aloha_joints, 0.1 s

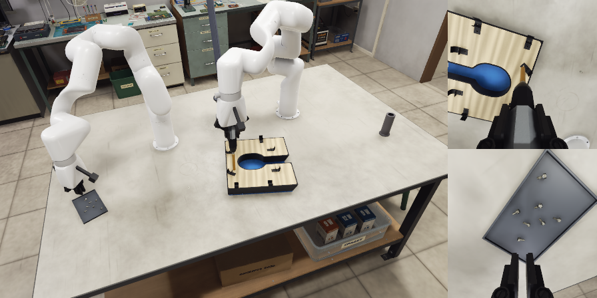R joints -84 11 28 133 -13 37 -102, 309 -706 77, -3 -4 -100, 84 -55 0, 8. L joints 47 17 5 92 -2 71 52, 418 -104 250, 2 0 -100, 0 -100 0, 29. Camera 1276 -384 923, -74 21 -64, 32 95 -6
[0.812, 0.294, 0.086, 1.606, -0.039, 1.233, 0.909, 0.32, -1.461, 0.192, 0.488, 2.317, -0.233, 0.645, -1.785, 0.09]

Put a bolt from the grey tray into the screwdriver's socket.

[0.812, 0.294, 0.086, 1.604, -0.039, 1.236, 0.909, 0.00, -1.499, 0.198, 0.520, 2.324, -0.238, 0.621, -2.143, 0.10]
